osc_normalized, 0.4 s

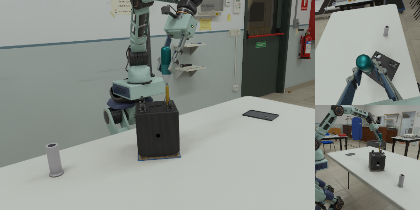R 622 -249 1085, 14 -55 -82, -97 -26 0, 35. Base. Camera 1351 -810 1216, -79 55 -28, 59 81 -5

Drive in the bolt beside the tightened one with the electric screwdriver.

[0.012, -0.005, -0.006, 0.000, 0.000, 0.000, 0.64, 0.000, 0.000, 0.000]
